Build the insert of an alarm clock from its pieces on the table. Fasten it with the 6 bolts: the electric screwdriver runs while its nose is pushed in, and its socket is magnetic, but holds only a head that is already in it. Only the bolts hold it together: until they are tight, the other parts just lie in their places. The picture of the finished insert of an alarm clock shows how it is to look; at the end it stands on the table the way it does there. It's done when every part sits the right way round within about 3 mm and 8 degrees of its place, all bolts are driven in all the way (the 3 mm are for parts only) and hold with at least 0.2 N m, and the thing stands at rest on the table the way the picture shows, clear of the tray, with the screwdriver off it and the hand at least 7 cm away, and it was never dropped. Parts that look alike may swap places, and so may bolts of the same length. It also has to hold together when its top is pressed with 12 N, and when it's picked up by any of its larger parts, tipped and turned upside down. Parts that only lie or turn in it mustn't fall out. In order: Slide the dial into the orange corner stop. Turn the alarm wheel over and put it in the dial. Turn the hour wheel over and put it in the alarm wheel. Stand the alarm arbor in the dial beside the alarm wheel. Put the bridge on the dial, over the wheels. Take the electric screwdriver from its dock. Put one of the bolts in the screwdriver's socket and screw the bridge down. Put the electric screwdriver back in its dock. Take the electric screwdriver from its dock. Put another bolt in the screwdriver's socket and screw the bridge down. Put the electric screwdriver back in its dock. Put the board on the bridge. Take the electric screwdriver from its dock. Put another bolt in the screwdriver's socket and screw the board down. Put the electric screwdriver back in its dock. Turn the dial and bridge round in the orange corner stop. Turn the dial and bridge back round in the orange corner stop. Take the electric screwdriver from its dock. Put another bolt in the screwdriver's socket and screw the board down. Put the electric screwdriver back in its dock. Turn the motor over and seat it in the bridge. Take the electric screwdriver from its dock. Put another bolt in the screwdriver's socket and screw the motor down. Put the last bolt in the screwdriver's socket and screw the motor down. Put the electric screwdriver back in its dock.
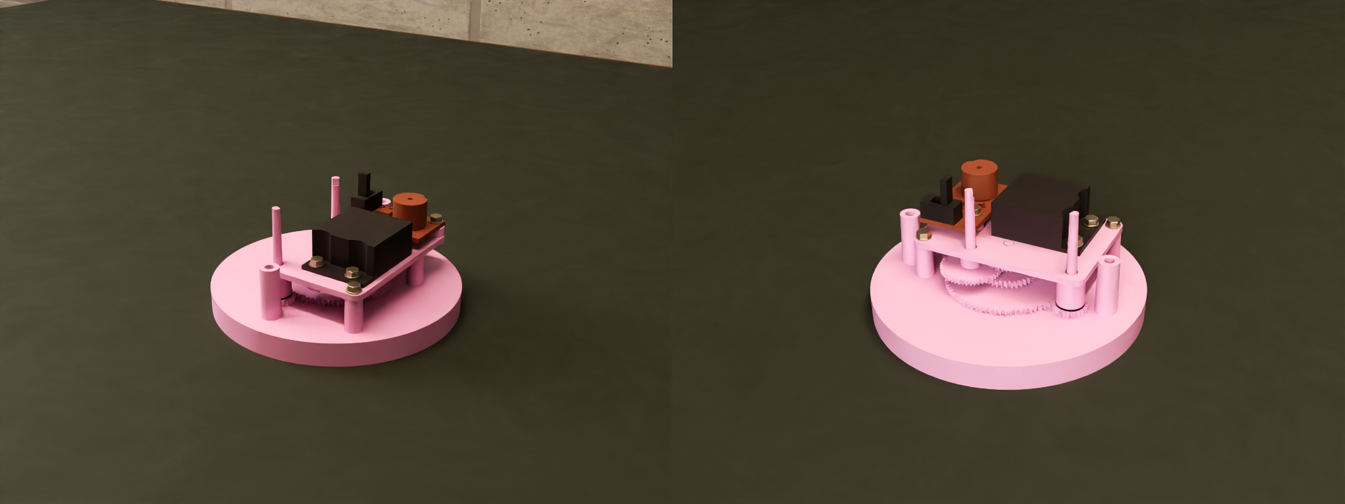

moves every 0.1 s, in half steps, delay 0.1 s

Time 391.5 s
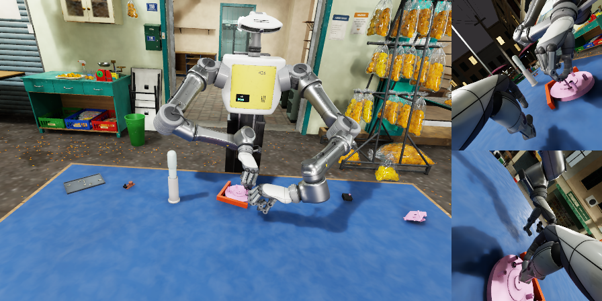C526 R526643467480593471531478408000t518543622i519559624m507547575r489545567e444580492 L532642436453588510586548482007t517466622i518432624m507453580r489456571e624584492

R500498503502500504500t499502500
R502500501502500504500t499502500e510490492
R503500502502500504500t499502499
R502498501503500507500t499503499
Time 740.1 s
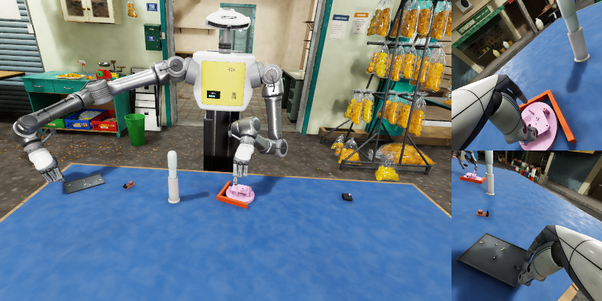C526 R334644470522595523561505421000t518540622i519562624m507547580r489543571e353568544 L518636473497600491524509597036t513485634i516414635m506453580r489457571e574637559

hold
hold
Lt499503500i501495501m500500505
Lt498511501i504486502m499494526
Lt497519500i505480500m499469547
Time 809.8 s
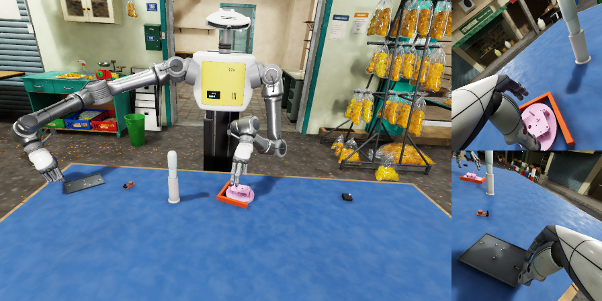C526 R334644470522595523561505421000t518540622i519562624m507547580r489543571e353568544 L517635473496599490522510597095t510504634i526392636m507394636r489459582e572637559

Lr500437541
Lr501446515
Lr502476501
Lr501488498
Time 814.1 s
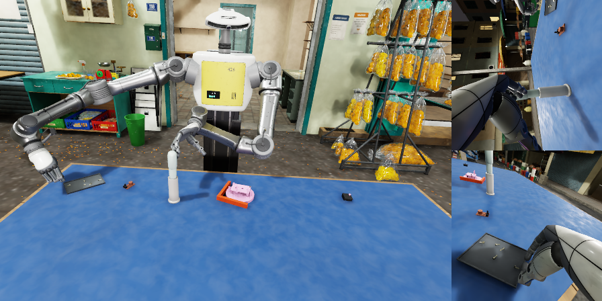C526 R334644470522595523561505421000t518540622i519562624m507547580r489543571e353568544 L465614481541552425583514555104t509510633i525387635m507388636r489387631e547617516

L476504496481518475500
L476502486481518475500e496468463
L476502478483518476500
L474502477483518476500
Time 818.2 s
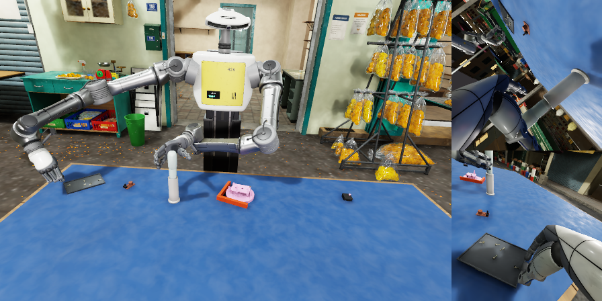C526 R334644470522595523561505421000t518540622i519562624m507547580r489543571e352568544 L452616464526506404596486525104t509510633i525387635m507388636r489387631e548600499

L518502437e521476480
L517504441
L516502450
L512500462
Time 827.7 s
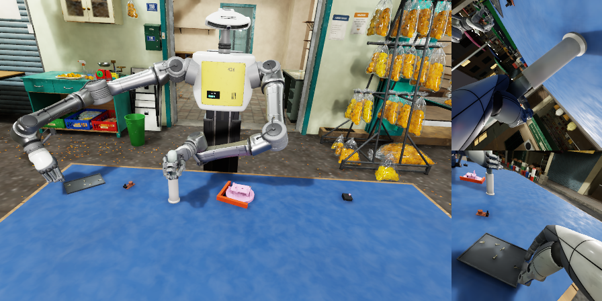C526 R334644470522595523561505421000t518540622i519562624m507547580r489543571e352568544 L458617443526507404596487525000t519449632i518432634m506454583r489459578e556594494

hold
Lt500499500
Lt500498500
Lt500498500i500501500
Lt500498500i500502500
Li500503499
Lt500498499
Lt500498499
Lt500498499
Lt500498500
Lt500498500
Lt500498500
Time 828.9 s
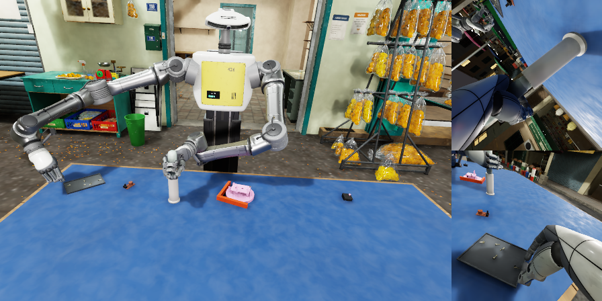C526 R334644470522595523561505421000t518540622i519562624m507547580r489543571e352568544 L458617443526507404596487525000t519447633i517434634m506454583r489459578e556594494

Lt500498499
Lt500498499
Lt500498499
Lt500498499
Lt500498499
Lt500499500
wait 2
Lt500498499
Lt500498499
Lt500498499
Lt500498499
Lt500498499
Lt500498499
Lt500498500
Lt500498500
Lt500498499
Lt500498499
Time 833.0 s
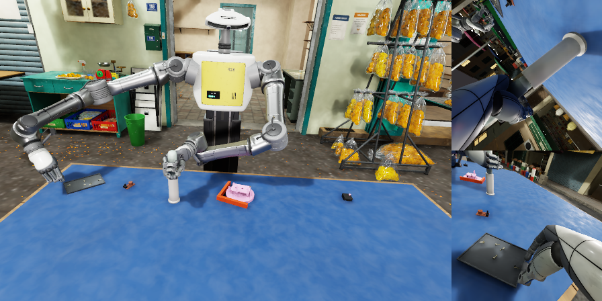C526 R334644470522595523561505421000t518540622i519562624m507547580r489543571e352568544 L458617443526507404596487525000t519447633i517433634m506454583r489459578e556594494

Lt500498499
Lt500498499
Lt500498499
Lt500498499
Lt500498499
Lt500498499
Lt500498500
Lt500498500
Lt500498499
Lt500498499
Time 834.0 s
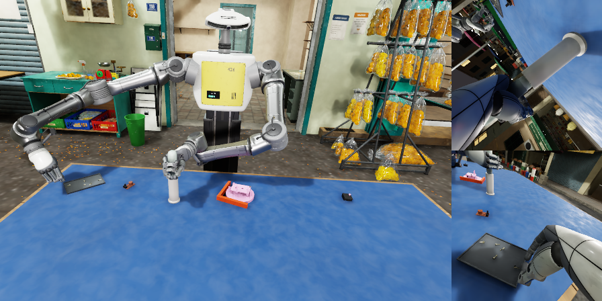C526 R334644470522595523561505421000t518540622i519562624m507547580r489543571e352568544 L458617443526507404596487525000t519447633i517433634m506454583r489459578e556594494

R505494503 L503496502t500498499
R508490506 L504490501t500498499
R508490506 L506482502t500498499e500486490
L503474502t500498499m500500496
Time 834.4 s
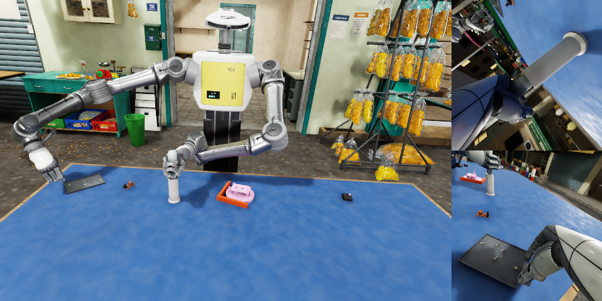C526 R335643470522595524561506421000t518540622i519562624m507547580r489543571e352568545 L458616443526506404596486525000t519447633i517433634m506454583r489459578e556594494

L504464501501500498500t500498500
R503496502 L506452499t499500500m500500495r500498493
L504438501
L502430504r500497492e501466481
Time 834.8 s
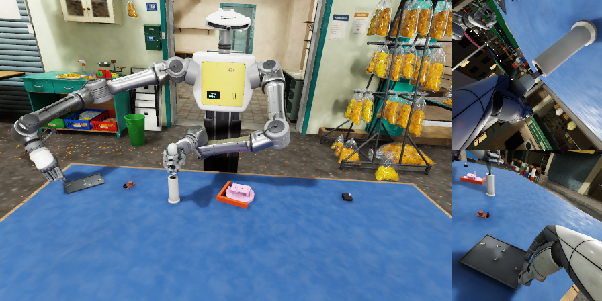C526 R335643470522595524561505421000t518540622i519562624m507547580r489543571e351567546 L459608442526506404596485525000t519447633i517434634m507455583r489460578e557590492

L504426505t500499499m500500495r500497492
L502424504t500498499i500502500
L500422497502502501500t500498499
L495422489500506500500t500498499r500497492e500450478
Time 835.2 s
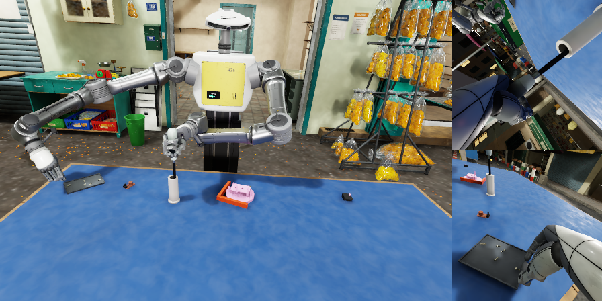C526 R335643470522595523561505421000t518540622i519562624m507547580r489543571e351567546 L459592443525506403596486524000t519448633i517434634m507456582r489461577e558583488

L491422474500510500500t500499499m500500495
L486422461502516501500t500499499
L481424450502522501500t500498499
L480424442500526500500t500498499r500497493e521432480
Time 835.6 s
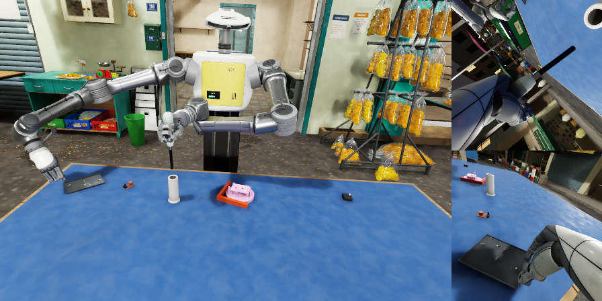C526 R335643470522595523561505421000t518540622i519562624m507547580r489543571e351567546 L455576436516507402598485515000t519448632i517435634m507456581r490461576e559572483

L480424437499528502500t500498500
L483426437502526501500t500498500
L485436448502524501500m500500495r500497492
L488448462502518501500t500498499
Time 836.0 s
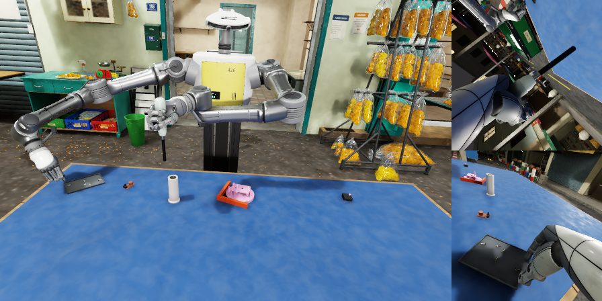C526 R335643470522595523561505421000t518540622i519562624m507547580r489543571e351567546 L450561422498506400599485497000t519448633i517435634m507456581r490461576e563558480

L493466475502512501500t500498499i500502499
L496484492t500498499
L502494501t500498499m500499495
Lt500498499
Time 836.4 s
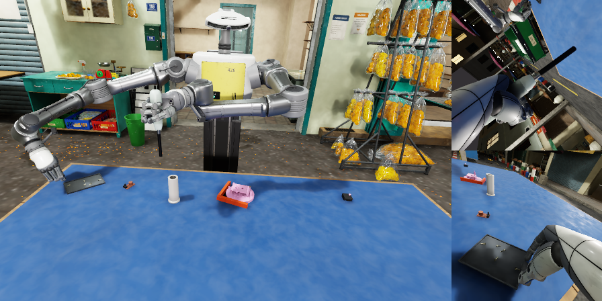C526 R335643470522595523561505421000t518540622i519562624m507547580r489543571e351567546 L447556418491507401598485490000t519448633i517435634m507457581r490462575e564552479

Lt500498500
Lt500498500
hold
Lt500498499
Lt500498499
Lt500498499
Lt500498499
Lt500498499
Lt500498499
Lt500498499
Lt500498500
hold
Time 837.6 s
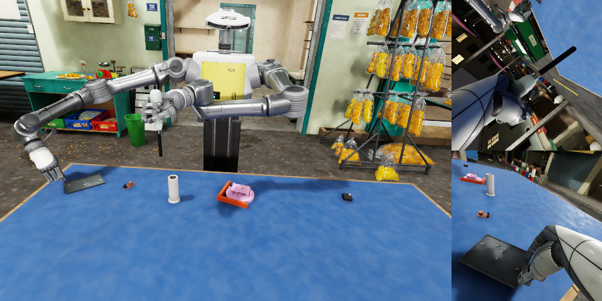C526 R335643470522595523561505421000t518540622i519562624m507547580r489543571e351567546 L448556418491507401598486490000t519448633i517435634m507457581r490462575e564552479

Lt500498499
Lt500498499
Lt500498499
Lt500498499
Lt500498499
Lt500498499
Lt500498500
hold
Lt500498499
Lt500498499
Ri500499500 Lt500498499
R505502503t500501500i500498499 Lt500498499
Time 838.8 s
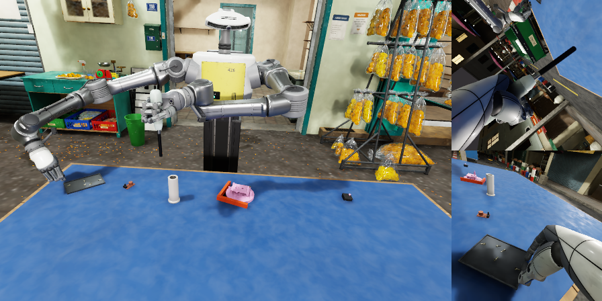C526 R335643470522595523561505421000t518540622i519562624m507547580r489543571e351567546 L448556418491507401598486490000t519448633i517435634m507457581r490462575e564552479

R505510503t500507498i501493497m500500498r500500498 Lt500498499
R507520507498498499500t501513495i502487493m500500496r500500497 Lt500498499
R508528510497496500500t501514494i502487493r500500497 Lt500498500
R509530509499496502500t499496502i499504503m500500502r500500502
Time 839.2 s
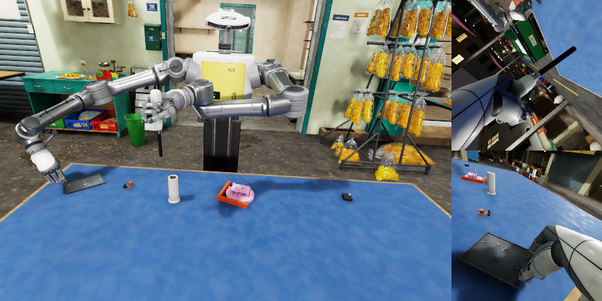C526 R336647471522595523562505422000t519545620i520556621m507547577r489543569e352569546 L448556418491507401598486490000t519448633i517435634m507457581r490462575e564552479

R508528506500496500500t499496502m500500502 Lt500498499
R505520503m500500502 Lt500498499
R503514502m500500501 Lt500498499
R503506502 Lt500498499
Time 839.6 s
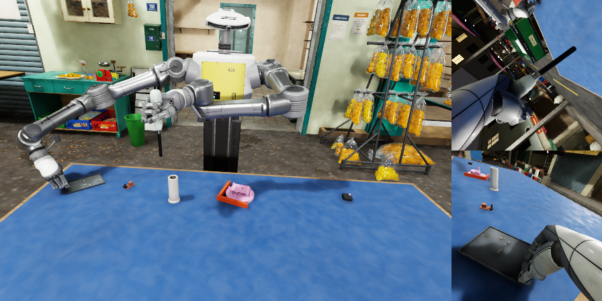C526 R337653471522595524564504423000t518541622i519560624m507547579r489543572e354573544 L448556418491507401598486490000t519448633i517435634m507457581r490462575e564552479

R502502504 Lt500498499
R504502505 Lt500498499
Lt500498500
Ri500502501
Lt500498499
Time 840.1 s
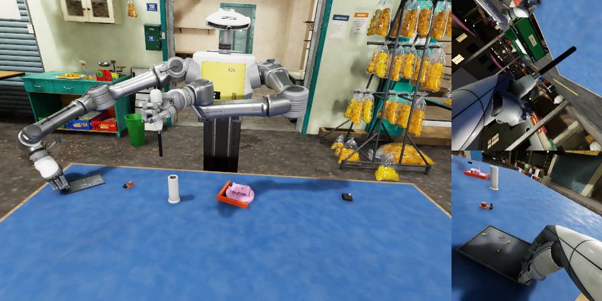C526 R337654471521595523564504423000t518541622i519559623m507547580r489543572e355574543 L448556418491506401598486490000t519448633i517435634m507457581r490462575e564552479

Lt500498499
Ri499502501 Lt500498499
Lt500498499
Lt500498499
Ri499503502 Lt500498499
Lt500498500
hold
Rt500499501 Lt500498499
Lt500498499
R502498504 Lt500498499
R504496505i499503503 Lt500498499
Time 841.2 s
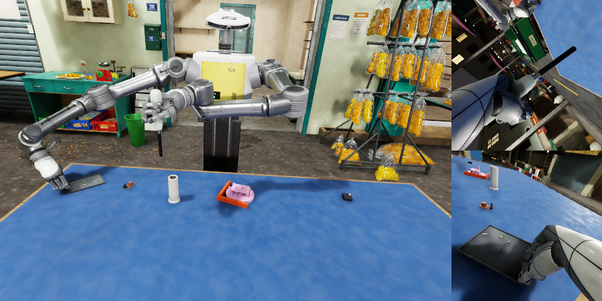C526 R337654471521595523564505423000t518541622i519560623m507547580r489543572e355574543 L448556418491506401598486490000t519448633i517435634m507457581r490462575e564552479

Ri499503502 Lt500498499
R505500506i499503502 Lt500498499
Lt500498500
R504502505
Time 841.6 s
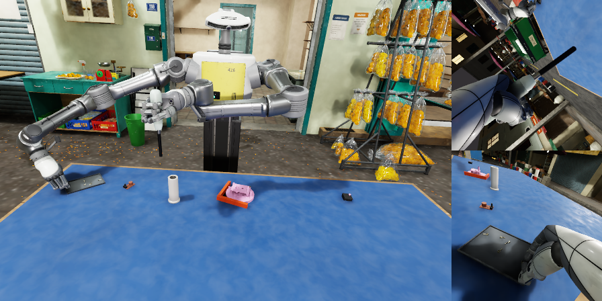C526 R337653471521595523564505423000t518540623i519560624m507547580r489543572e354574544 L448556418491506401598486490000t519448633i517435634m507457581r490462575e564552479

R504502505 Lt500498499
Lt500498499
Rt500500499 Lt500498499
Lt500498499
Lt500498499
Rt500503500i500499501 Lt500498499
Rt501504500i501495500 Lt500498500
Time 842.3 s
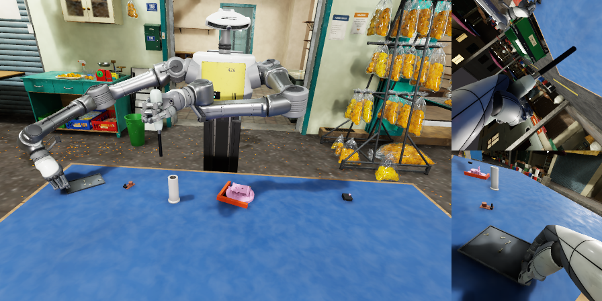C526 R337653472521595523564504423000t518540622i519560624m507547580r489543572e354574544 L448556418491506401598486490000t519448633i517435634m507457581r490462575e564552479

hold
Rt500501500i500499500 Lt500498499
Rt500504499i500497499m500500499r500500498 Lt500498499
Rt501506498i501496498m500500496r500500497 Lt500498499
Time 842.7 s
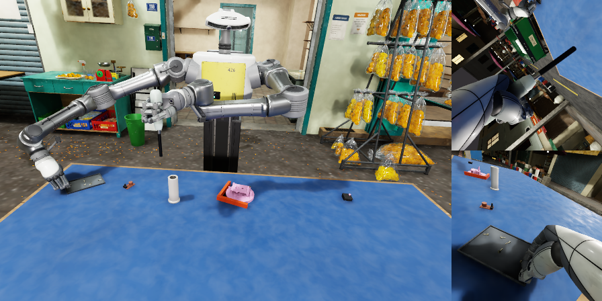C526 R337654472521595523564504423000t519544622i520556623m507547580r489543572e354574544 L448556418491507401598486490000t519448633i517435634m507457581r490462575e564552479

Ri501495498r500500497 Lt500498499
Rm500500496r500500497 Lt500498499
Rt500505498m500500497r500500497 Lt500498499
Rt500505498m500500497r500500497 Lt500498500
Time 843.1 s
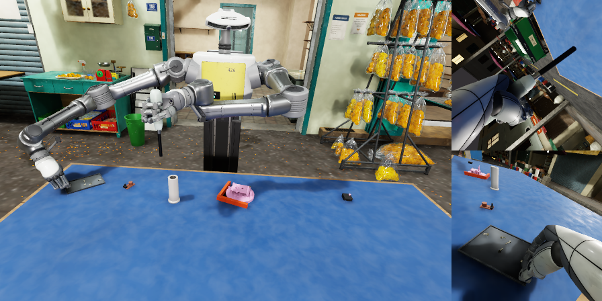C526 R337654472521595523564505423000t519544622i520556623m507547575r489544568e354574544 L448556418491506401598486490000t519448633i517435634m507457581r490462575e564552479

Rm500500497r500500497
Rm500500497r500501497 Lt500498499
R502498504m500500497r500501497 Lt500498499
Rm500500497r500501497 Lt500498499
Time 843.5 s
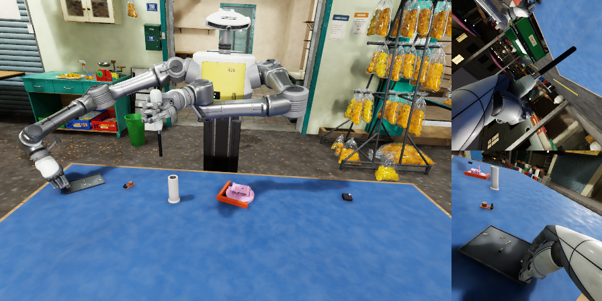C526 R337654472521595523564505423000t519544622i520556623m507547571r489544564e354574544 L448556418491506401598486490000t519448633i517435634m507457581r490462575e564552479

R504496505m500501497 Lt500498499
R502494504t500506498r500501498 Lt500498499
Rt500506498m500501499 Lt500498499
R503492502t500506498r500502499 Lt500498500
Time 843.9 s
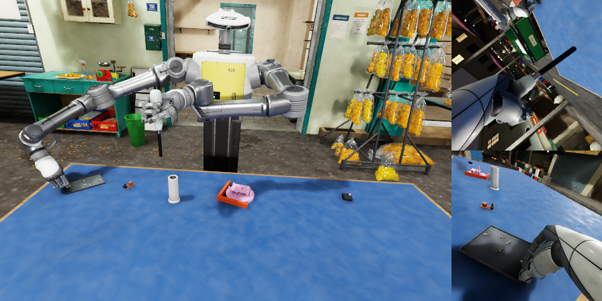C526 R337653472521595523564505423000t519544622i520556623m507548568r489545561e354574544 L448556418491507401598486490000t519448633i517435634m507457581r490462575e564552479

Rt500506498
Rt500505497 Lt500498499
R502496504t500505497 Lt500498499
Rt500505497 Lt500498499
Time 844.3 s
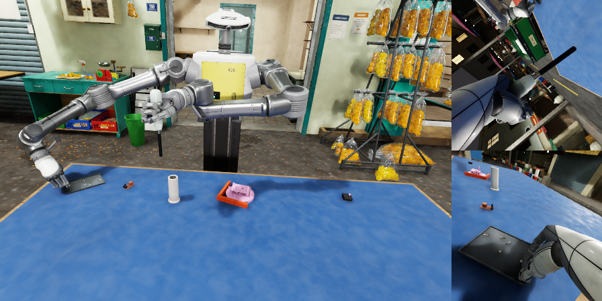C526 R337653472521595524564505423000t519544622i520556623m507548568r489547560e354573545 L448556418491506401598486490000t519448633i517435634m507457581r490462575e564552479

Rt500506498 Lt500498499
Rt500506498 Lt500498499
Lt500498499
Rt500506497 Lt500498500
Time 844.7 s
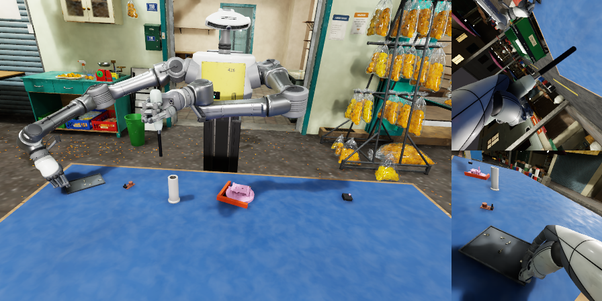C526 R337653472521595524564505423000t519544623i520556623m507548568r489547560e354573545 L448556418491507401598486490000t519448633i517435634m507457581r490462575e564552479

Rt500506497
Rt500506497 Lt500498499
Rt500506498 Lt500498499
Lt500498499
Rt500506497 Lt500498499
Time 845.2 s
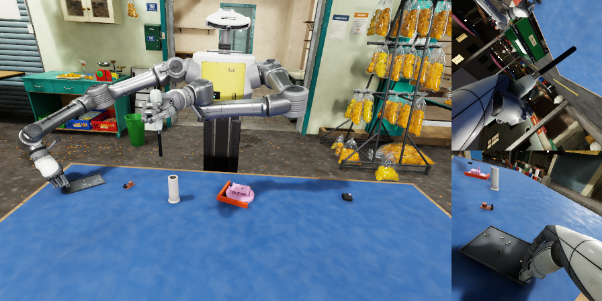C526 R337653472521595524564505423000t519544622i520556623m507548568r489547560e354573545 L448556418491507401598486490000t519448633i517435634m507457581r490462575e564552479

R503498502t500505497 Lt500498499
R503500502t500503498i500497498 Lt500498499
Rt500501500i500499500 Lt500498500
Rt500500501i500501500
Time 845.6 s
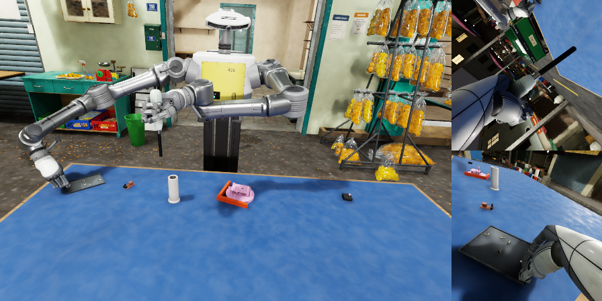C526 R337653472521595524564505423000t519544622i520556623m507548568r489547560e354574544 L448556418491507401598486490000t519448633i517435634m507457581r490462575e564552479

R505498506t500499500 Lt500498499
R507500507i500502500 Lt500498499
R507502507t500498500i500502500 Lt500498499
Rt499495500i499505500 Lt500498499
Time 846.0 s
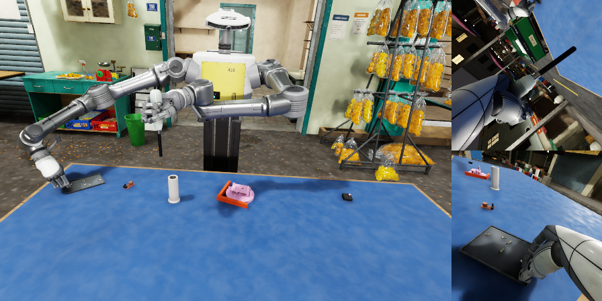C526 R337654472521595524564505423000t519544622i520557623m507548568r489547560e354574545 L448556418491506401598486490000t519448633i517435634m507457581r490462575e564552479

Rt499493501i499507501m500499505r500498504 Lt500498499
R503500502t499495501i499505501m500499506r500499505 Lt500498499
Rm499499511r500497510 Lt500498500
Rt500502500i500498500m499500507r500498507
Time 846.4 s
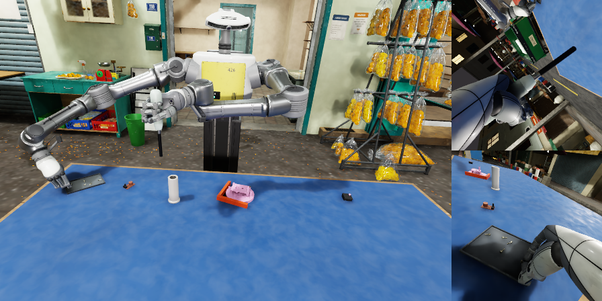C526 R337654472521595523564505423000t518540622i519561623m507547572r489545563e354574545 L448556418491506401598486490000t519448633i517435634m507457581r490462575e564552479

Rt501506498i501495498m500500501r500499502 Lt500498499
Rm500500497r500500497 Lt500498499
R503500502t500504499 Lt500498499
R504498501t500502500i500498500m500500497r500500497 Lt500498499
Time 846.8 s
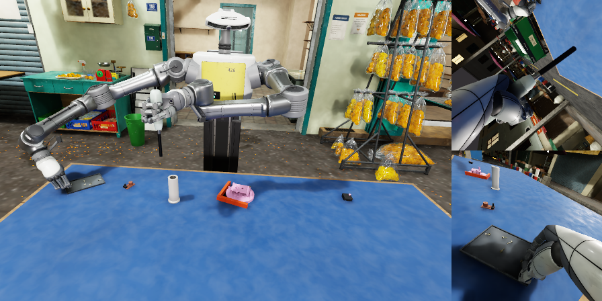C526 R337654472521595524564505423000t519544621i520558621m507547576r489544568e354574545 L448556418491507401598486490000t519448633i517435634m507457581r490462575e564553479

Rt500502500m500500497r500500497 Lt500498499
Rm500500497 Lt500498499
Rt500503499i500498499m500500497r500501497
Rt500503499m500500497r500501497 Lt500498500
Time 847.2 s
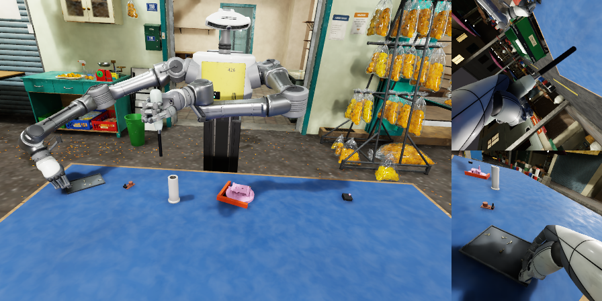C526 R338654472521595523564505423000t519544621i520557622m507547573r489544564e354574545 L448555418491506401598486490000t519448633i517435634m507457581r490462575e564552479

Rt500503499m500500497
Rt500503499m500501498r500501498 Lt500498499
Rt500503499m500501498 Lt500498499
R503496502t500503499m500502499r500502499 Lt500498499
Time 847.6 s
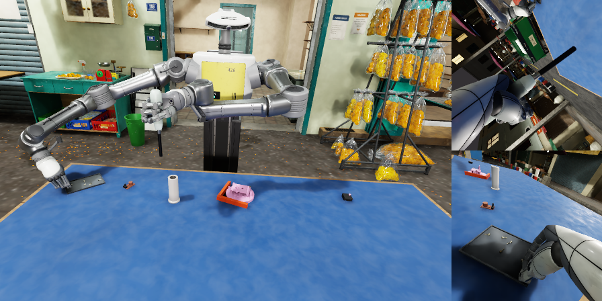C526 R338654472521595524564505423000t519544621i520557622m507547569r489545561e354574545 L448556418491506401598486490000t519448633i517435634m507457581r490462575e564552479

Rt500503499m500501499 Lt500498499
R500494503t500503499 Lt500498499
Rt500503499 Lt500498499
R503492502t500503499 Lt500498500
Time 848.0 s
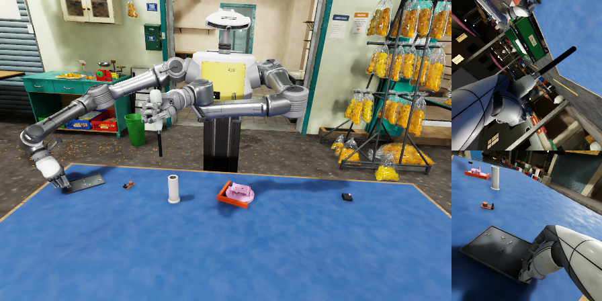C526 R337654472521595524564505423000t519544621i520557622m507548568r489547560e354574545 L448556418491507401598486490000t519448633i517435634m507457581r490462575e564552479

Rt500503499
R502494504t500503499 Lt500498499
Rt500503499 Lt500498499
Rt500503499 Lt500498499
Rt500503499 Lt500498499
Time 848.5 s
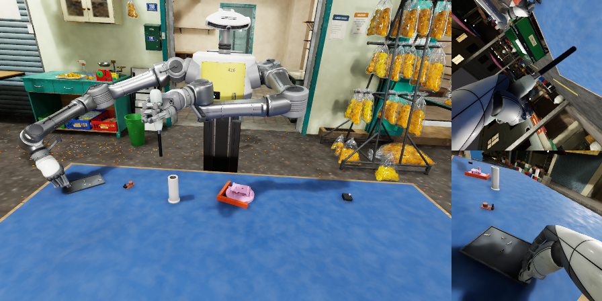C526 R337653472521595524564505423000t519544621i520557622m507548568r489547560e353573546 L448556418491506401598486490000t519449633i517435634m507457581r490462575e564552479

Rt500503499 Lt500498499
Rt500503499i501497499 Lt500498499
Rt500503499 Lt500498500
Rt500503499
Rt500504499i500497499 Lt500498499
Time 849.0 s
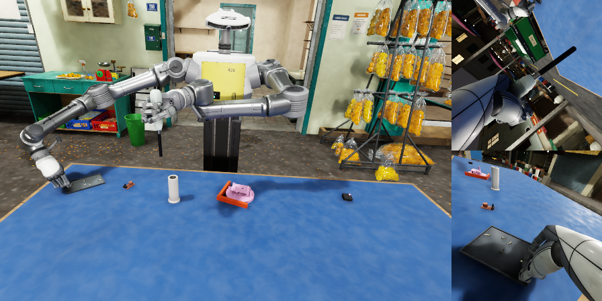C526 R337653472521595524564505423000t519544621i520557622m507548568r489547560e353573546 L448556418491507401598486490000t519449633i517435634m507457581r490462575e564552479

Rt500504499 Lt500498499
Rt500504499 Lt500498499
Rt500504498i501496498 Lt500498499
Rt500504498 Lt500498499
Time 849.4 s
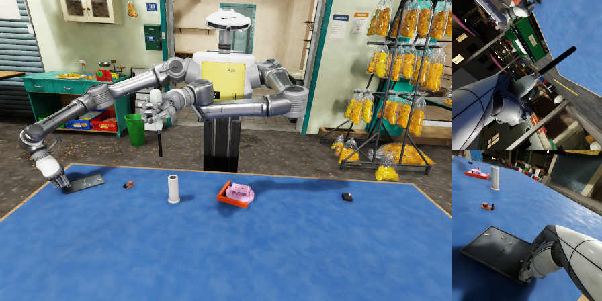C526 R337653472521595524564505423000t519545622i520557623m507548568r489547560e353573546 L448556418491507401598486490000t519449633i517435634m507457581r490462575e564552479

Rt500504498 Lt500498499
R505498503t500504499i500496499
Rt500501500i500499500 Lt500498500
Rt500499500i500501500
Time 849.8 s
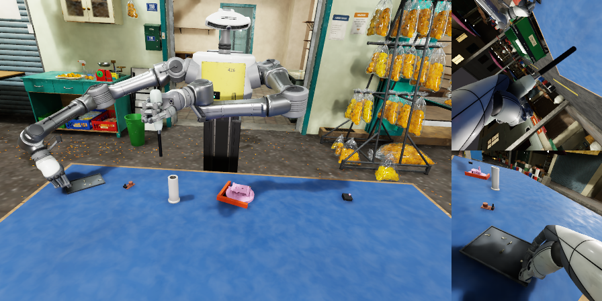C526 R338653472521595524564505423000t519544622i520557623m507548568r489547560e353573546 L448556418491507401598486490000t519449633i517435634m507457581r490462575e564552479

R504498505 Lt500498499
R507498507t500499500i500502500 Lt500498499
R507498507t499496500i499504500m500499504r500499503 Lt500498499
R504500505i499504501m500499506r500497506 Lt500498499
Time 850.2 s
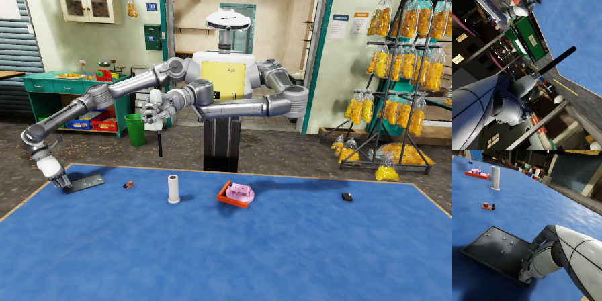C526 R338654473521595523564505423000t519544622i520558623m507548568r489547560e353573547 L448556418491507401598486490000t519449633i517435634m507457581r490462575e564552479

Rt499496501m500500506r500497507 Lt500498499
Rm500500502 Lt500498499
Rt500499501m500500507r500499506 Lt500498500
Rt500501500i500499500r500500504 Lt500498500
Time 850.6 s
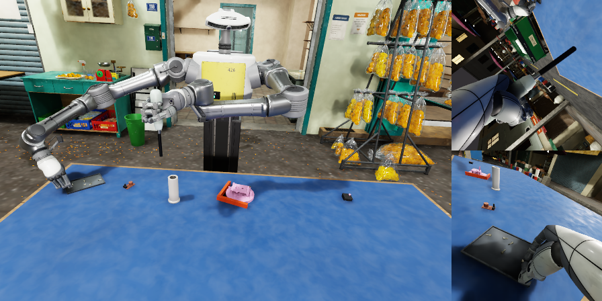C526 R338654473521595523564505423000t518541622i519560623m507548574r489544568e353574547 L448556418491506401598486490000t519449633i517435634m507457581r490462575e564552479

Rt500504499i500497499m500500503r500501500 Lt500498499
Rt500505498i500496498m500500497r500500497 Lt500498499
Rr500500497 Lt500498499
Rt500503499i501497499m500500497r500500497 Lt500498499
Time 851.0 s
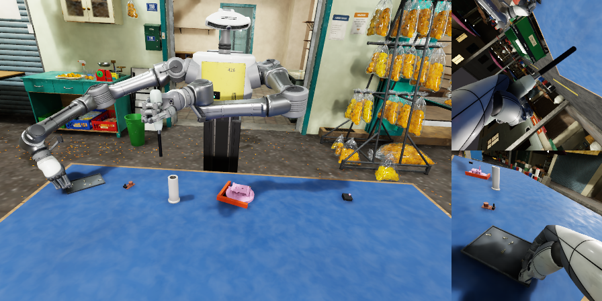C526 R338654473521595523564505423000t519544621i520558622m507547577r489544568e353574547 L448556418491507401598486490000t519449633i517435634m507457581r490462575e564553479

Rt500502500m500500497r500500497 Lt500498499
Ri500498500m500500497r500500497 Lt500498499
Rt500503500m500500497r500501497 Lt500498500
Rt500503499i500497499m500500497r500501497 Lt500498500
